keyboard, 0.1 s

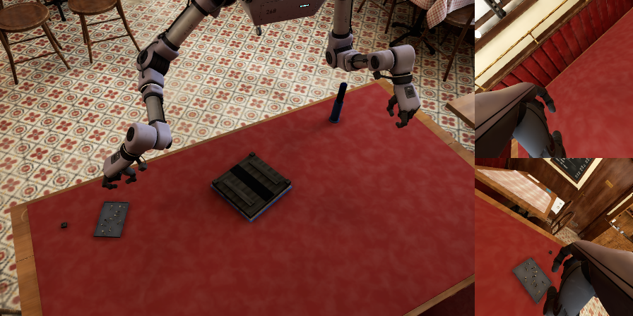R -384 1012 721, 1 100 1, -97 1 -24, 14, tips 15 26 108, 23 67 110, 5 44 74, -11 40 66, -27 37 60. L 562 932 943, 0 100 0, -30 0 95, 20, tips 15 -22 109, 23 -70 109, 5 -43 74, -11 -40 66, -27 -37 59. Base. Camera 1205, 0 77 64, 100 0 0

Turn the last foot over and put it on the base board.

B 6 -15 -0.7
